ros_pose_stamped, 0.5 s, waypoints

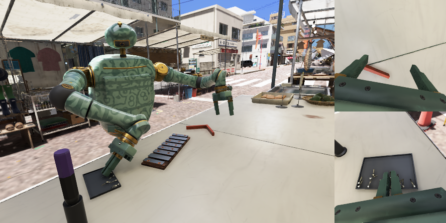R 523 -264 18, 13 -76 -64, -99 -17 0, 6. L 504 412 103, 21 0 -98, 96 -18 20, 105. Base. Camera 1112 -370 374, -81 53 -25, 56 83 -5
right_pose: {position: {x: 0.5229, y: -0.2643, z: 0.0185}, orientation: {x: 0.692, y: -0.583, z: 0.326, w: 0.273}}
right_gripper: {position: 0.0063}
left_pose: {position: {x: 0.5036, y: 0.4118, z: 0.1033}, orientation: {x: 0.764, y: 0.637, z: 0.080, w: 0.067}}
left_gripper: {position: 0.1045}
base: {forward: 0.0000, left: 0.0000, turn_left: 0.000}

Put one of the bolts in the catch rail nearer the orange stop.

right_pose: {position: {x: 0.5237, y: -0.2638, z: 0.0234}, orientation: {x: 0.693, y: -0.584, z: 0.326, w: 0.271}}
right_gripper: {position: 0.0005}
left_pose: {position: {x: 0.5040, y: 0.4116, z: 0.1031}, orientation: {x: 0.764, y: 0.637, z: 0.080, w: 0.066}}
